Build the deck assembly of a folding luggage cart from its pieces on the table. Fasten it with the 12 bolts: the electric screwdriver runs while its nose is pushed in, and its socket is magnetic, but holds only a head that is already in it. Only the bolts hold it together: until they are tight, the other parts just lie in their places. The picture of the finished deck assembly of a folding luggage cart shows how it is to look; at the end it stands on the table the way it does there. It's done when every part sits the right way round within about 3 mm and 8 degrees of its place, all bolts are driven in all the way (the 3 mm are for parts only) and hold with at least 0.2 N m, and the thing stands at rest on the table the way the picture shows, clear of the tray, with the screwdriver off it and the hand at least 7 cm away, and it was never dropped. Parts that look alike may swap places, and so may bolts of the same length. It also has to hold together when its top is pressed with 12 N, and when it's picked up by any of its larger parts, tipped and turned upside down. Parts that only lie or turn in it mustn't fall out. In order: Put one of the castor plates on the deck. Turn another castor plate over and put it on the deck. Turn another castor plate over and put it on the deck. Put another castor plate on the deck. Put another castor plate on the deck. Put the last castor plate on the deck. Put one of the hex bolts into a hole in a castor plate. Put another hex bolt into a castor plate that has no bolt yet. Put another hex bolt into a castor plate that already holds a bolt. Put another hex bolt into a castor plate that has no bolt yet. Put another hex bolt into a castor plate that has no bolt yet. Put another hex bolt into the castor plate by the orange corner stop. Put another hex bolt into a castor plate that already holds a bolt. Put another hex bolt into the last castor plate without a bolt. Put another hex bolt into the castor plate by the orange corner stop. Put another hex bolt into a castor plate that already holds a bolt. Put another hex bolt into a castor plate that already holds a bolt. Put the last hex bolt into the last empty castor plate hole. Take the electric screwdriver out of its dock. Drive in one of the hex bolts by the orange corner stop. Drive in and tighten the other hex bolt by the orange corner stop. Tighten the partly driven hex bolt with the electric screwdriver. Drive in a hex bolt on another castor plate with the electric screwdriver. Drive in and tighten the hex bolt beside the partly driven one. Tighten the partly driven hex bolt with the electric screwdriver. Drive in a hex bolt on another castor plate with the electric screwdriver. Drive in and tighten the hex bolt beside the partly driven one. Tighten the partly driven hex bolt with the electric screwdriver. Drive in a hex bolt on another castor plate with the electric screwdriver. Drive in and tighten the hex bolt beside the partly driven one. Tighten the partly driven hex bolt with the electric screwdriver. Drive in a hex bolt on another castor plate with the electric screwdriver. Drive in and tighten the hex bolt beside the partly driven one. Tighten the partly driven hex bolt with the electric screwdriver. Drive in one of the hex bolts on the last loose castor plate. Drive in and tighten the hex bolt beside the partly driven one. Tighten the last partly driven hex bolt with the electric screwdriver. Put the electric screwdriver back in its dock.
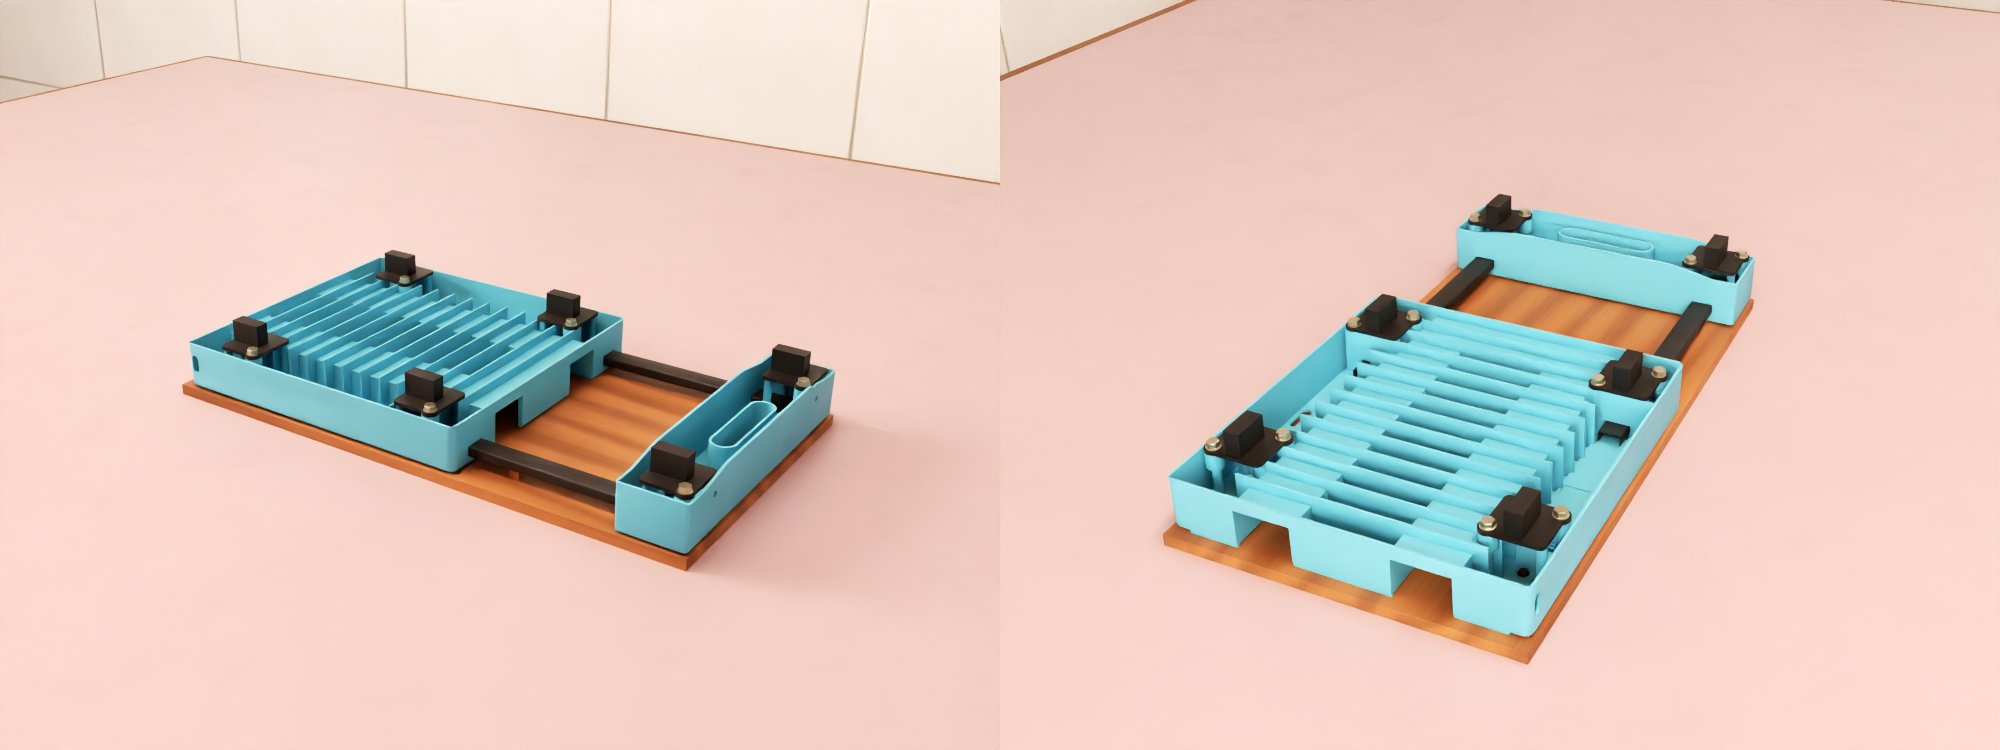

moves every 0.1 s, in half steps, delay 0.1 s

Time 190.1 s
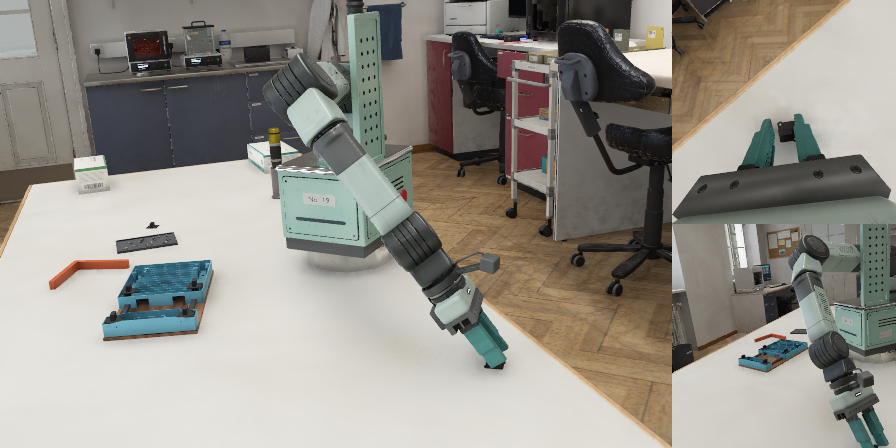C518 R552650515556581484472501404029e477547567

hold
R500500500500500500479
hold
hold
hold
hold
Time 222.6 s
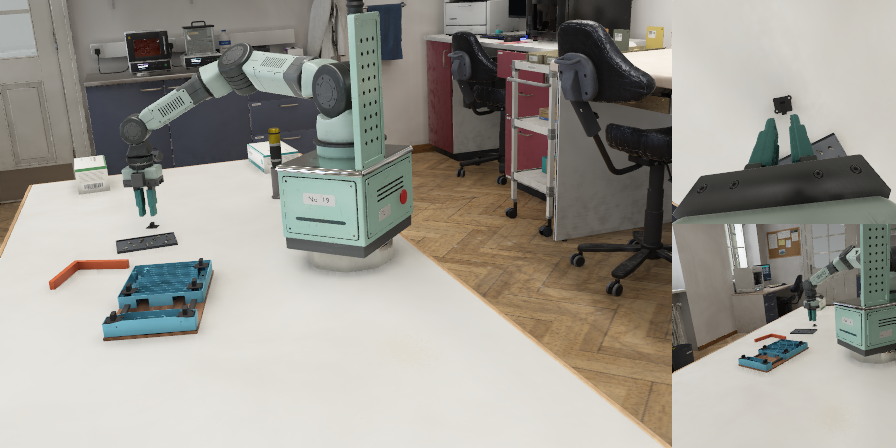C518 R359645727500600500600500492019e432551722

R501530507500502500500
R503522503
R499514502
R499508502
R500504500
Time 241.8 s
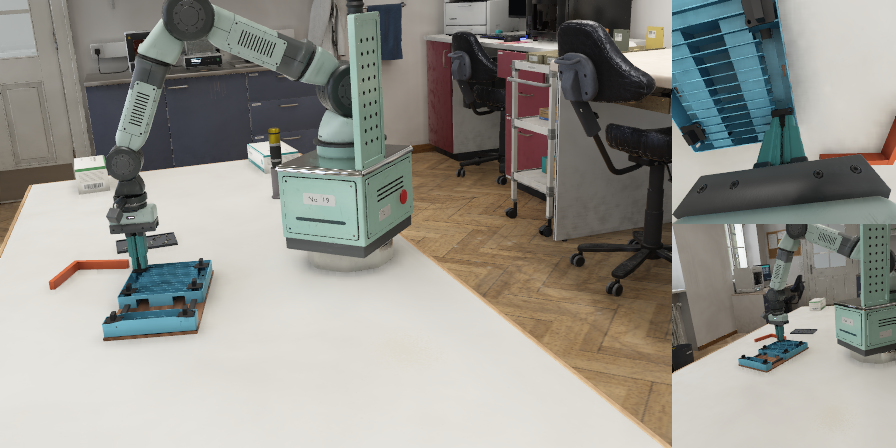C518 R379644626500600500400500494006e419514634

hold
hold
hold
R500498500
R500494500
R500488500
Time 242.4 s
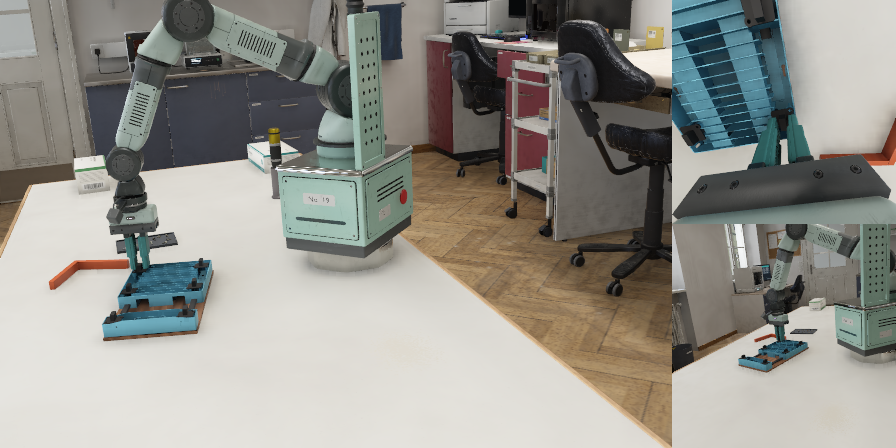C518 R379644626500600500400500494014e419514634

R499482502
R496472511500496500500
R490458524497492501504
R484442539496488500500
R482438555496484499500
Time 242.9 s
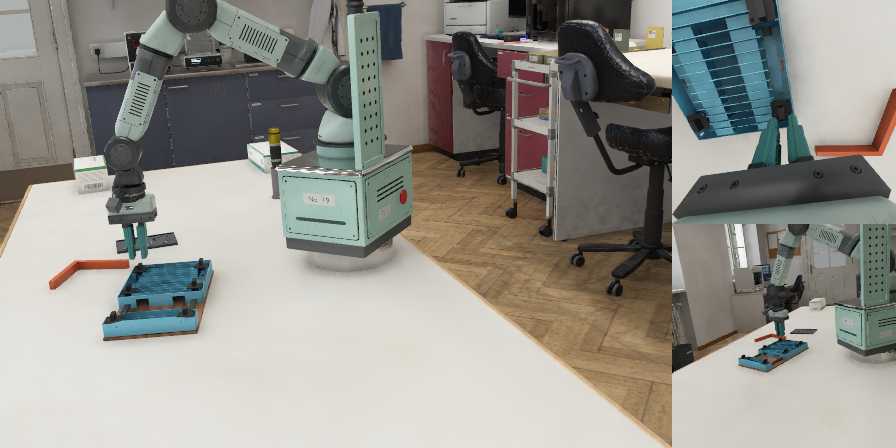C518 R378638629499600499400499491017e421510637

R477440568496480499500
R474450576494478498500
R470462585493476497500
R471474588493474497500
R470484589493474497500
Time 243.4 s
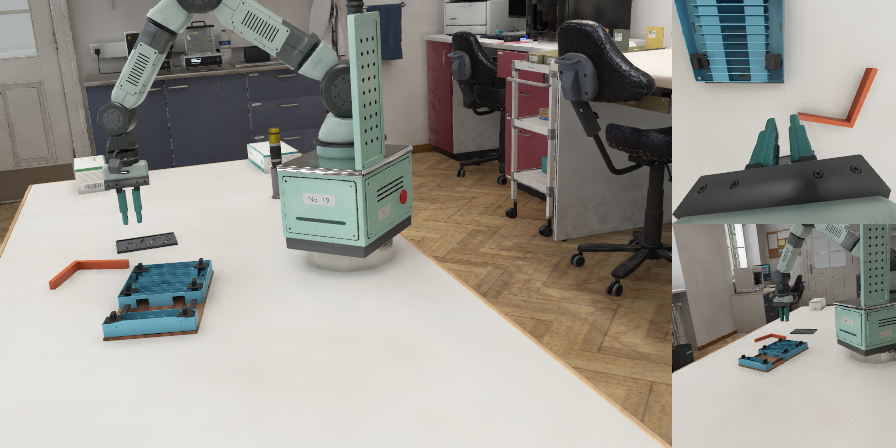C518 R372623647501600495404500472018e424502655

R469492593493472497500
R468500595494472498500
R468502595494472498500
R470506591493474495500
R471510594493474495500
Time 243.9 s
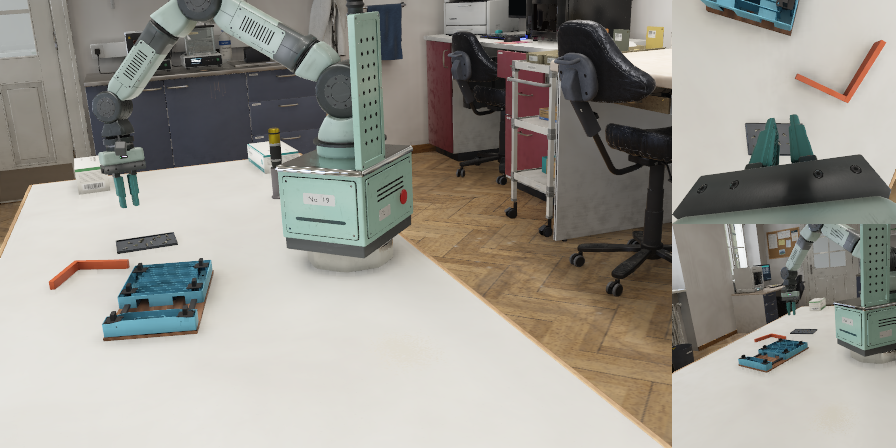C518 R364621672506599489414500449018e421509675

R471514594495472496500
R472518590495474496500
R476522587495476496500
R482520572497480497500
R487514549499486497500
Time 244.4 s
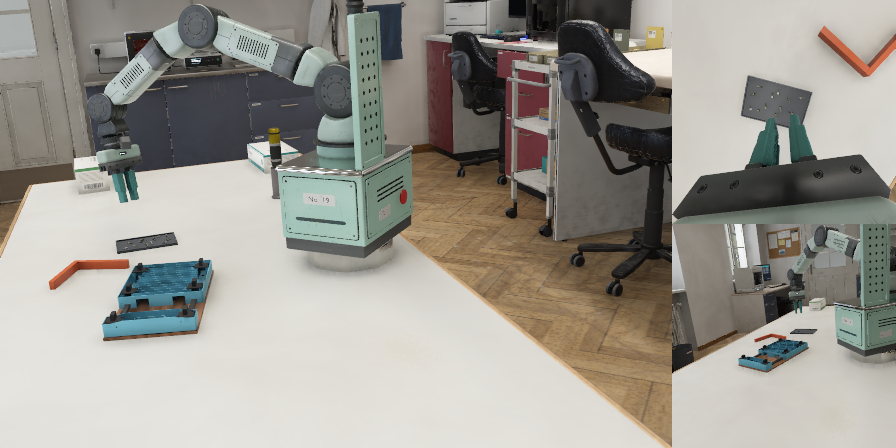C518 R357625696514598486429500430018e417525689

R491510529498492499500
R496504511
hold
hold
hold
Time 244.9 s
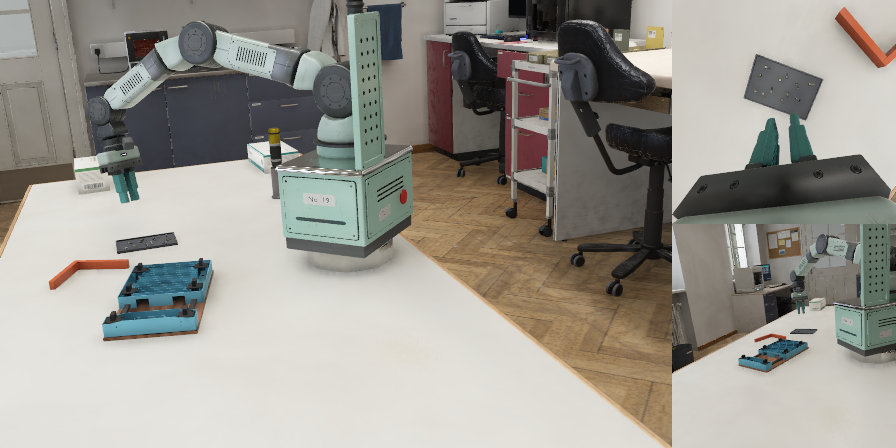C518 R355627703516598485434499425018e416533693

hold
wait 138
R499500497499504497500
R498500495498512495500
R499502493494520493500
R499500491490526492500
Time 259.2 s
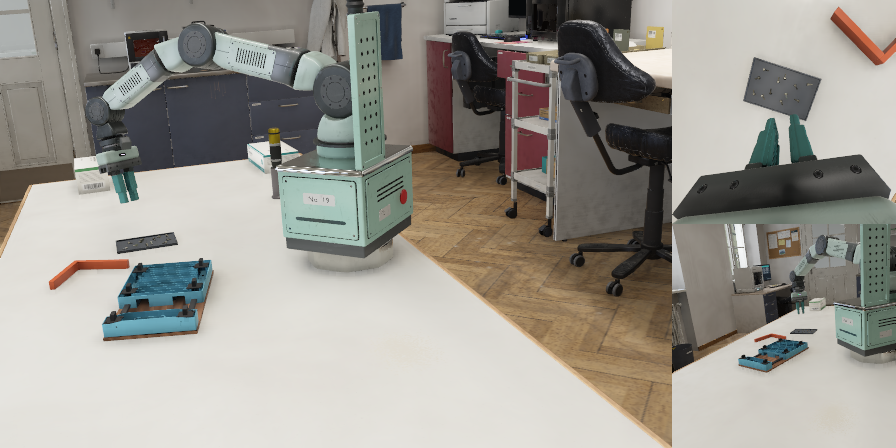C518 R355627703517597484429500429018e416534692

R501500487487530490500
R502498486485532490504
R503498486485534490500
R503496486485534490500
R503496486484534491500
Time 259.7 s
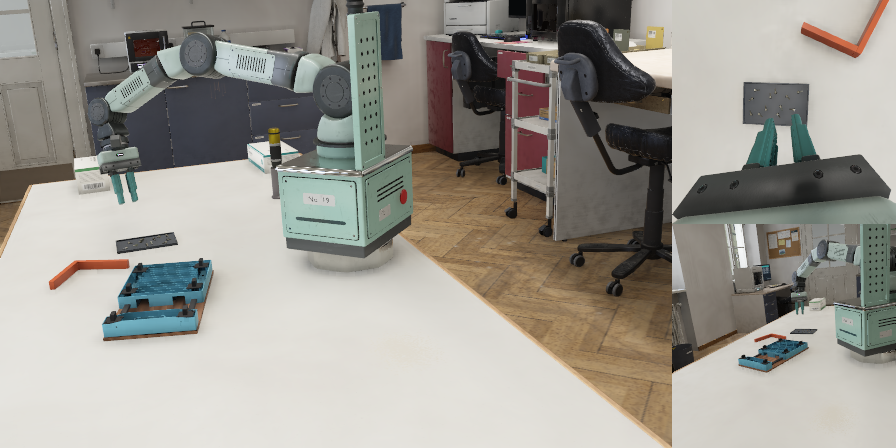C518 R355627699518593467412500452022e416539695

R501498487483534493500
R498496488484534496500
R496498488483534495500
R493496491483534495503
R495500491482534497500
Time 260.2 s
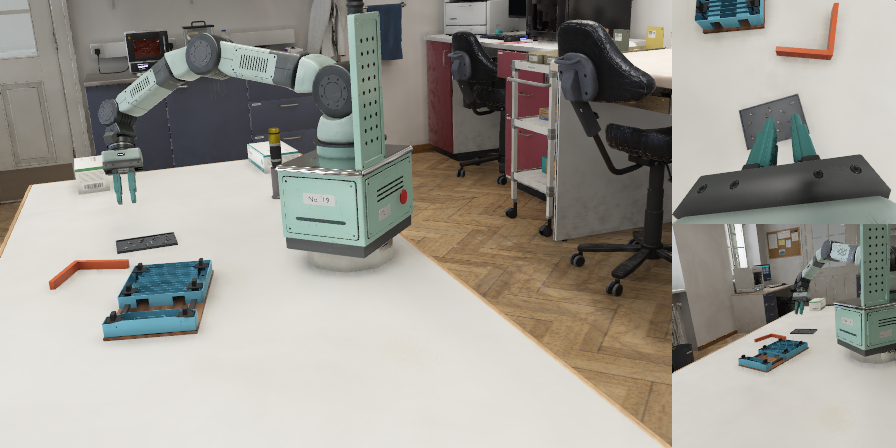C518 R355626696510585449402500482022e418540700

R497498490483532500500
R498500488483532500494
R498500488482534501500
R499500487482534501500
R500500489484534502500e531482536
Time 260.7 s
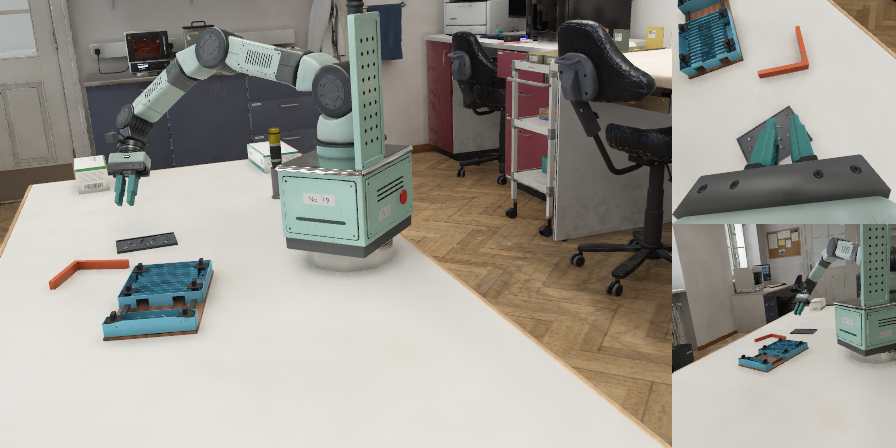C518 R354626693492576435401500513019e423538707

R501502487483532504500
R500504489483534506500
R499506487484534507500
R500510489484534507500
R498514488484532508500
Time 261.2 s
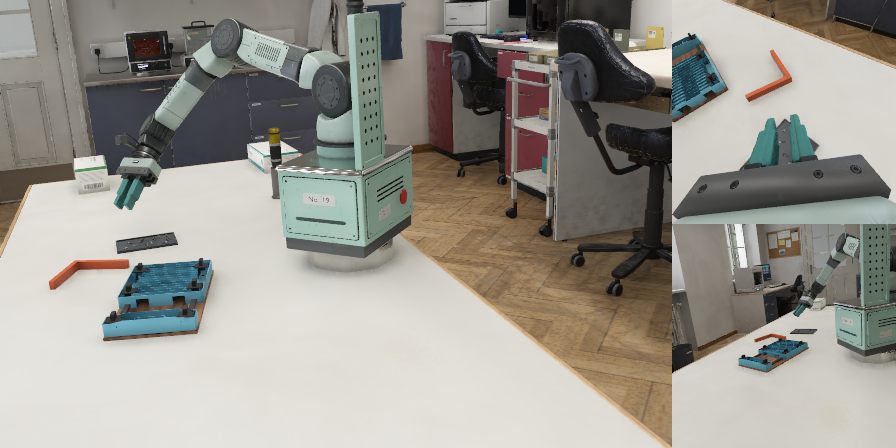C518 R354627690468565431409500542019e431535716

R498520488485534509500
R501524487485534509500
R501530487485532509500
R501540487487532512500
R501546487488532513500
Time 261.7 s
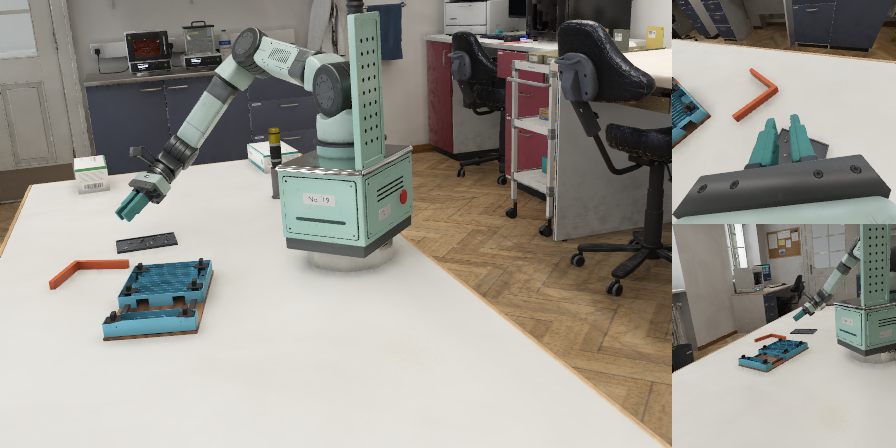C518 R353634686443552437426501567019e441542728

R500548489491530511500
R499542493493522508500
R500534496496514505500
R501526498499506504500
R500516500499502502500
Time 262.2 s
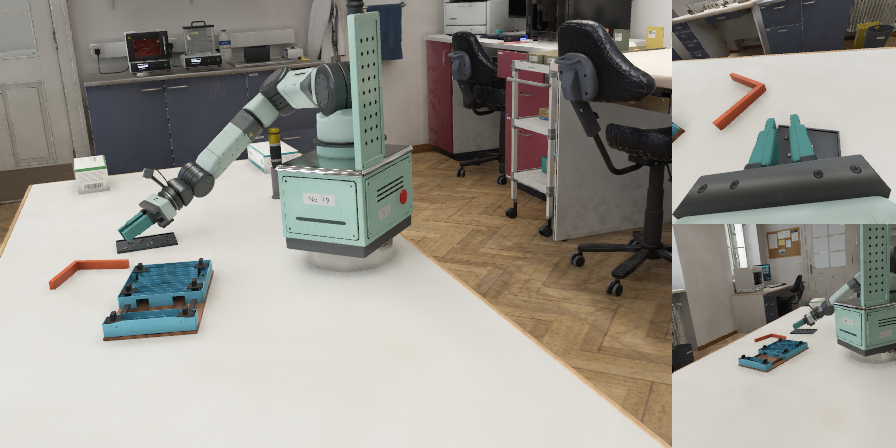C518 R353644684427543447441500581019e456568738

R500510500
hold
hold
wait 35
R500502500500500500491
R499504497
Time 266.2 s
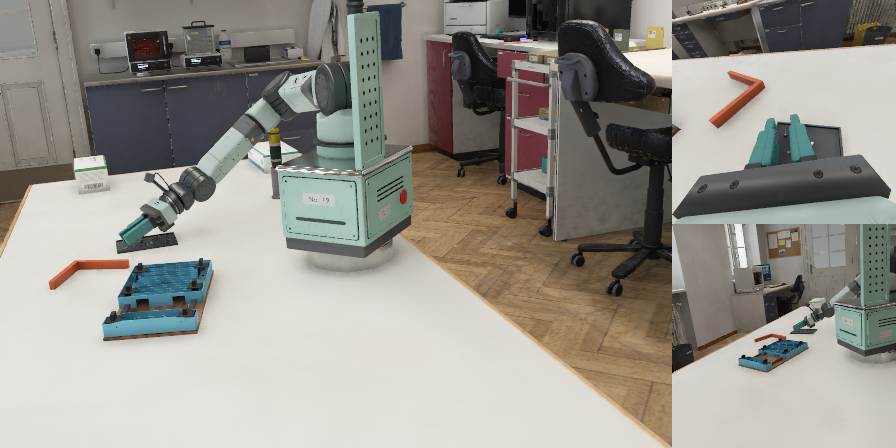C518 R353646684427543447441500581019e457571738

R497506497
R497508497
R499510497499500502500
R499510497
R500508500
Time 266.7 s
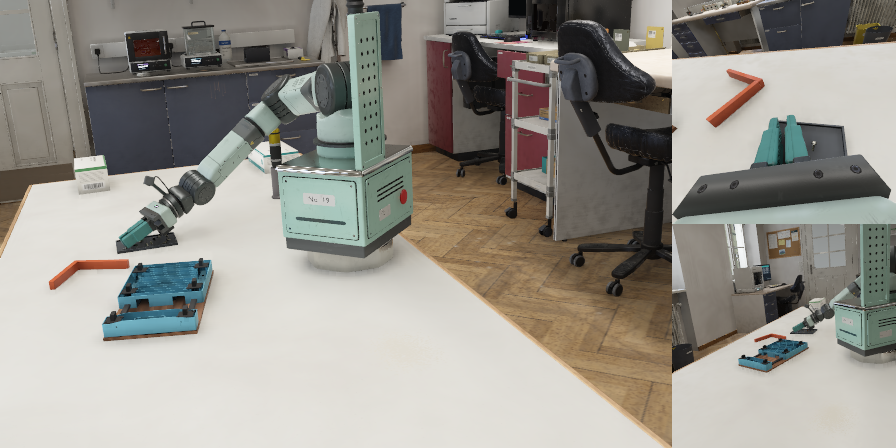C518 R353648683426542447441500581010e456573738

R500506500
R500504500
R500504500
R500504500
R500500500
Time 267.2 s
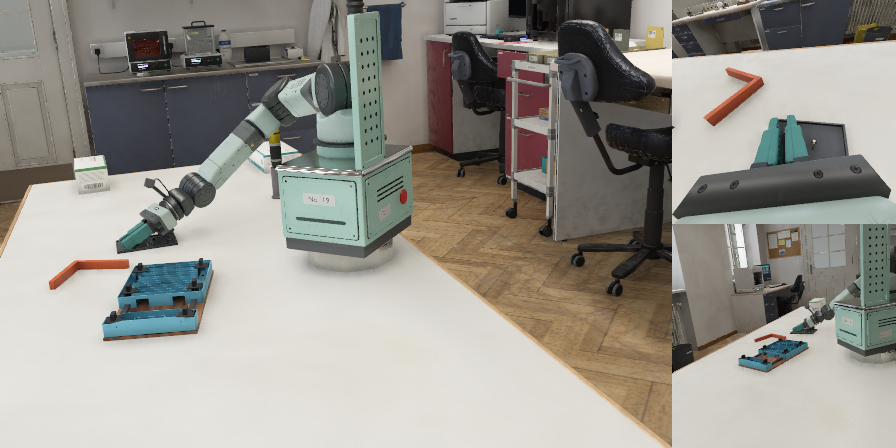C518 R353649683426541447441500581010e456575737

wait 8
R500502500500500500489
hold
hold
hold
hold
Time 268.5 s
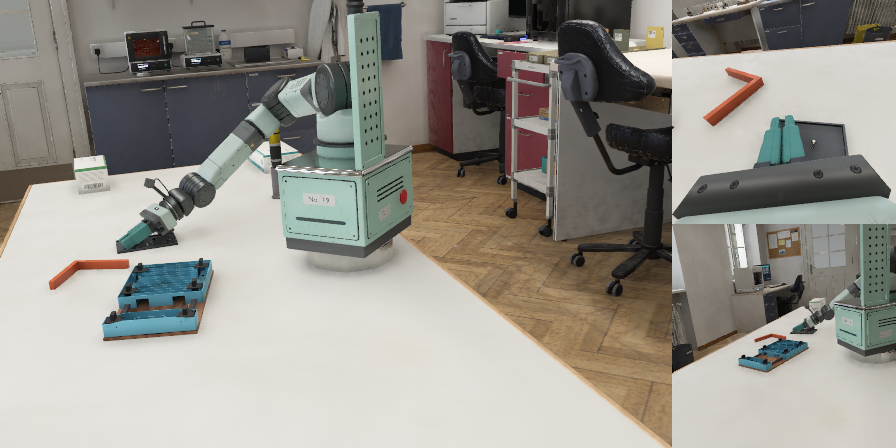C518 R353649683426542447441500581006e456575737

hold
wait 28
R500500500
R500498500
R501492498
R501486496
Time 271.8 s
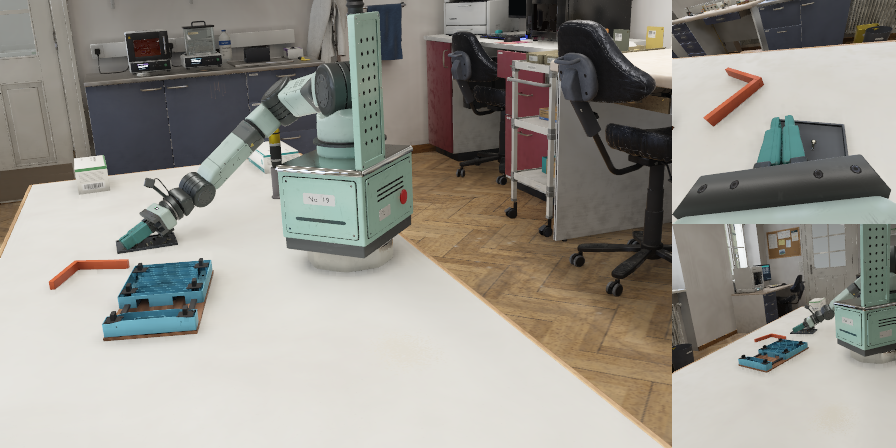C518 R353649683426542447441500581006e456574737

R507474492501500496500
R515462484506500491500
R528450473512500486500
R541444458515500480500
R549446449517500474500
